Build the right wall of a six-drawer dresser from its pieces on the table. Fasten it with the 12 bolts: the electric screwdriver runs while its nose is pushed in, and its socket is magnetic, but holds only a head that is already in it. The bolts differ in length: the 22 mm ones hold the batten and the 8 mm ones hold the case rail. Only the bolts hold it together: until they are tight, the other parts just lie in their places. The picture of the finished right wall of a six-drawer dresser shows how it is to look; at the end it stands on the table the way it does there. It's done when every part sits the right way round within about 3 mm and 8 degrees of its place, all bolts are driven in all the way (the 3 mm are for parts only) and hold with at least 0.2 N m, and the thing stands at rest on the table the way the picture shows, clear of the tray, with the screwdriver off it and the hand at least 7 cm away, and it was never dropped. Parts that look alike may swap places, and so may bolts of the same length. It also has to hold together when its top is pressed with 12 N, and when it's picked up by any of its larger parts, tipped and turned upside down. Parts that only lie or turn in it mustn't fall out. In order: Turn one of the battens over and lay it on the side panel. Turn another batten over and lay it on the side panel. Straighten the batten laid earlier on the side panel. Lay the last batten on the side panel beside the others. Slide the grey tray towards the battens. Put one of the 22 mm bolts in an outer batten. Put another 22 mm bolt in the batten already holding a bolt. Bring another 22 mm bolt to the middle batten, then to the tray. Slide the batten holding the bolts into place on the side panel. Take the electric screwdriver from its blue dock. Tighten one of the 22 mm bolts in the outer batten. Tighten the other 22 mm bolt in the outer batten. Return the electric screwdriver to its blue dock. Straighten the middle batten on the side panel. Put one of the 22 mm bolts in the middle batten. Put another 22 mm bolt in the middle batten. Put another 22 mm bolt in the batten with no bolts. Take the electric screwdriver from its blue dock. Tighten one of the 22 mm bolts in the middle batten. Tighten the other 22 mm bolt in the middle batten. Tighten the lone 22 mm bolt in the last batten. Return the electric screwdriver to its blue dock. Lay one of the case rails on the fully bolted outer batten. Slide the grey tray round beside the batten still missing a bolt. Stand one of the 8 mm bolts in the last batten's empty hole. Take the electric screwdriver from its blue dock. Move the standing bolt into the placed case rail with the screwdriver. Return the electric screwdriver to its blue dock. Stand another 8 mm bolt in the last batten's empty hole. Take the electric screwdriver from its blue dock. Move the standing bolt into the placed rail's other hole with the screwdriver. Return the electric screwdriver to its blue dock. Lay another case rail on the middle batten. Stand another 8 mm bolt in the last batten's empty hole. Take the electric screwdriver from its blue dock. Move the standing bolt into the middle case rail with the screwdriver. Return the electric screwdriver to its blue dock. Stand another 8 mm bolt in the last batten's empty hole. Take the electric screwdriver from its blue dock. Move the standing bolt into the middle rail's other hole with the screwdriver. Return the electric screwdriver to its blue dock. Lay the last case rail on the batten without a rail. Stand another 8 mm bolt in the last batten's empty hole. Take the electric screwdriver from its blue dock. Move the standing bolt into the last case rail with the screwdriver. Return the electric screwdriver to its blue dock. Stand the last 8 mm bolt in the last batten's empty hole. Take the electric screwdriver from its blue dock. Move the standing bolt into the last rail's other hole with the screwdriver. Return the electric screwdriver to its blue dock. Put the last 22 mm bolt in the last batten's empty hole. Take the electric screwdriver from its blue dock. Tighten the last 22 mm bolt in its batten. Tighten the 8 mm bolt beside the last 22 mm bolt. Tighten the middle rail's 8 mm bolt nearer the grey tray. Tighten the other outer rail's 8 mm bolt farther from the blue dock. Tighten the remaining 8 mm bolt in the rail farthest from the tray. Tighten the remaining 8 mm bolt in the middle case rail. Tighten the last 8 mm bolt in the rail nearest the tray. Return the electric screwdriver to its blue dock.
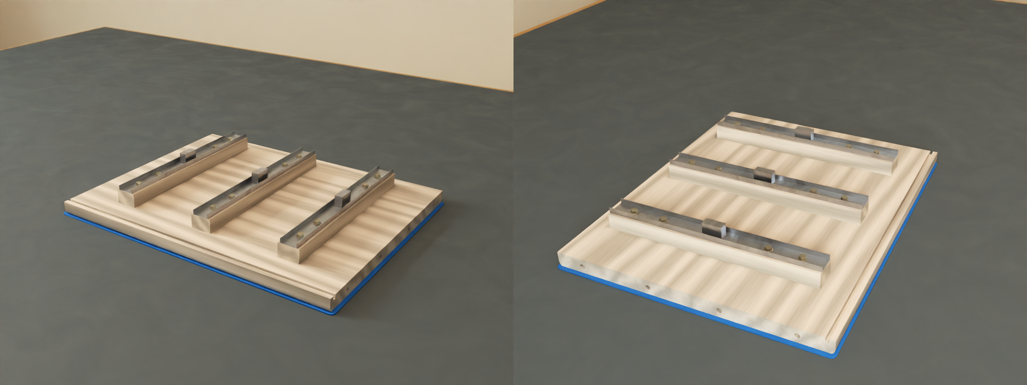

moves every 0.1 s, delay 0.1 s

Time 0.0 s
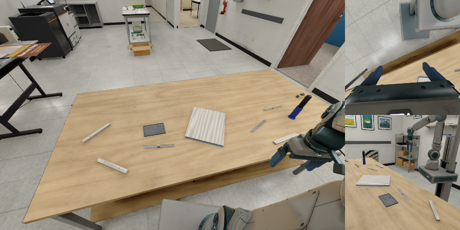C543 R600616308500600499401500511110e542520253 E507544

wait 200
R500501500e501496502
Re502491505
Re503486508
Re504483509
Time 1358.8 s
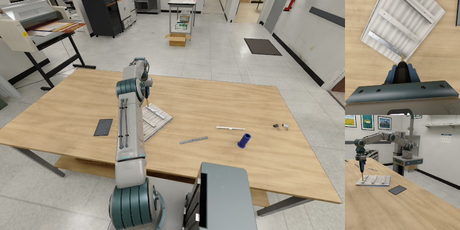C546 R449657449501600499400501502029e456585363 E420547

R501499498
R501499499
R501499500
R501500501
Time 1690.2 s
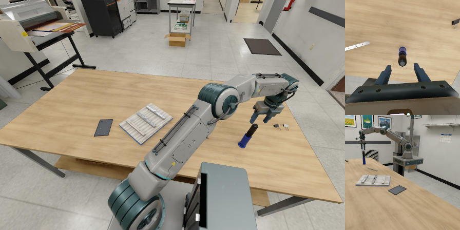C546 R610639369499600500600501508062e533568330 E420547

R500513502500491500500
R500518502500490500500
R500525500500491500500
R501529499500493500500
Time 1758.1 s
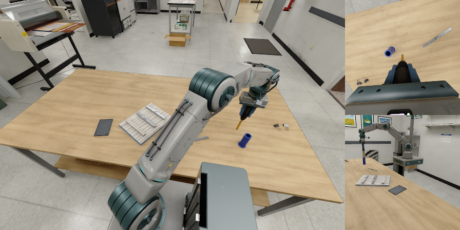C546 R595633376500600499404500528029e524555326 E420547

R534499486
R525499488
R517498492
R509499496
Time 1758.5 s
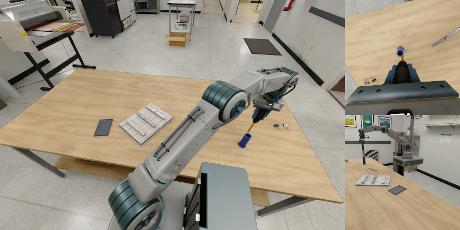C546 R608633371500600499404500528029e534564324 E420547

hold
hold
hold
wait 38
R500501499
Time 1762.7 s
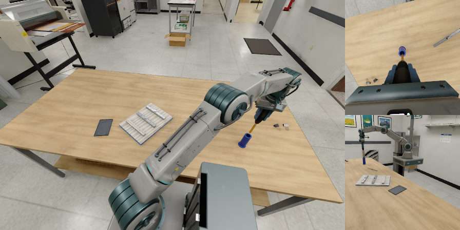C546 R610633370500600499404500528029e536565324 E420547

R501505498
R501513498
R501522499
R500529500
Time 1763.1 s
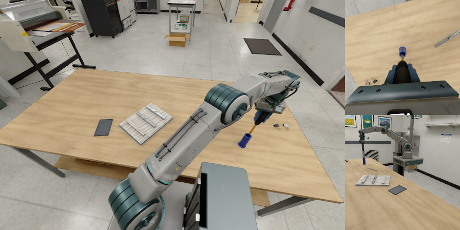C546 R610637370500600499404500528029e536566324 E420547

R499533501
R499533500
R500531500
R500525499
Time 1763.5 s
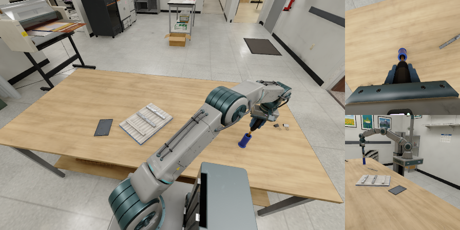C546 R610650370500600499404500528029e537569325 E420547

R500520499
R499512499
R500507499
R499503500
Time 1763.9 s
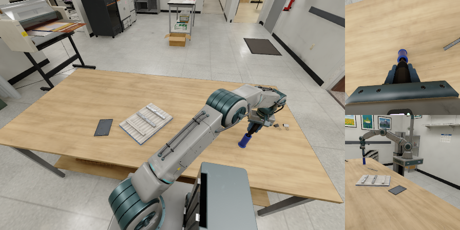C546 R610658370500600499404500528029e538572327 E420547

R500501500
hold
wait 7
R499501500
R499503500
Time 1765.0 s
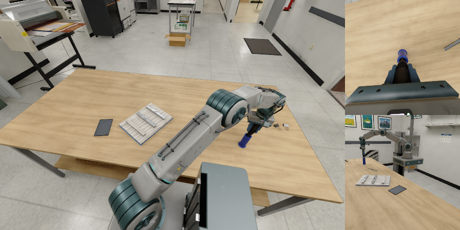C546 R610659370500600499404500528029e539573327 E420547

R500504500
R500504499
R500504499
R500504500
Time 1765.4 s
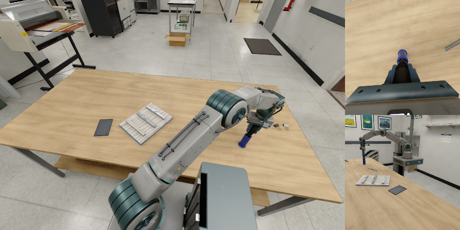C546 R610661370500600499404500528029e539573327 E420547

R500504500
R500504500
R499504499
R500504500
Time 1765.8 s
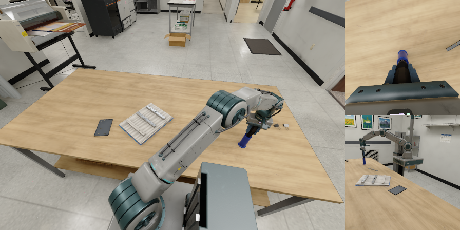C546 R610663370500600499404500528029e539574327 E420547

R500502500
hold
hold
hold
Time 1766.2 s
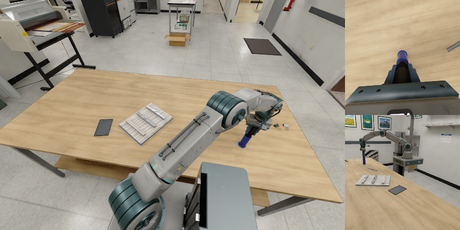C546 R610664370500600499404500528029e539575327 E420547

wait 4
R500500500501500500533
hold
R500500500500500500500
R500500500
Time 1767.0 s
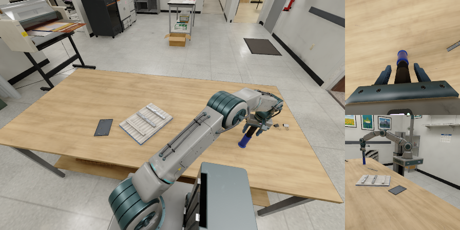C546 R610664370500600500404500528062e539575327 E420547

hold
hold
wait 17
R500499500
R500494500
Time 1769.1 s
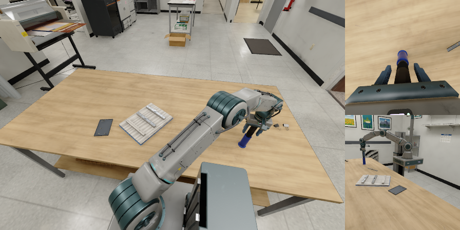C546 R610664370500600500404500528062e539575327 E420547

R500488500
R501477500
R501468500
R501460499
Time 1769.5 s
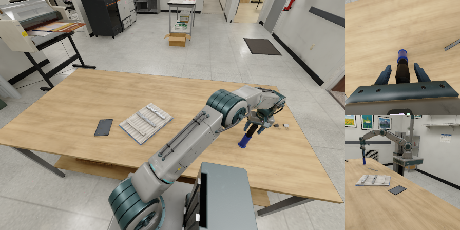C546 R610655370500600500404500528062e538572326 E420547

R499458499
R494461500500501500500
R486469501500502500500
R473482503500504500500
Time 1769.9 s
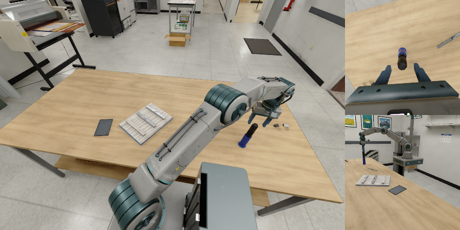C546 R609641370500600500404500529062e536567325 E420547

R462492505500506500500
R451501507500508499500
R445506507500509499460
R442509507500509499500
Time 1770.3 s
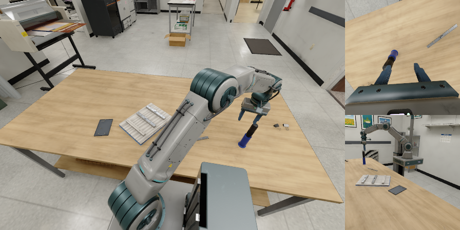C546 R590639372501600500408501539051e521551325 E420547

R443510506500509500500
R444510507500509500500
R445510508500509499500e470483500
R444510509500509499500
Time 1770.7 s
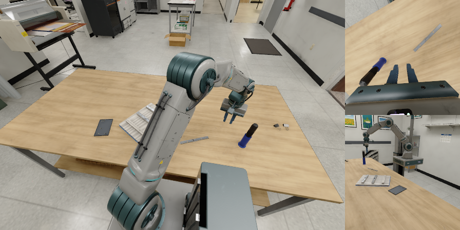C546 R570643374502600500413502549022e510544325 E420547

R444509509500508499500
R444508508500508500500
R445509508500509500500
R446509508500509499500
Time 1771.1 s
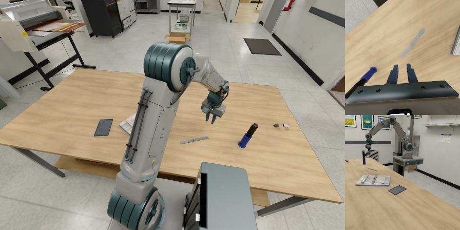C546 R547647377504600500419503559022e497538324 E420547

R445509508500509499500
R443508507500509499500
R443508506500509499500
R443508507500509499500
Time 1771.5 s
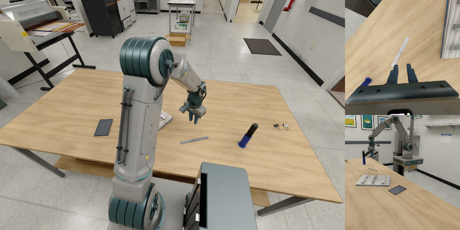C546 R522651381506600499429505570022e482535325 E420547

R444509507501509500500
R445510508501509500500
R446510509500508499500e475501503
R445509508500508499500
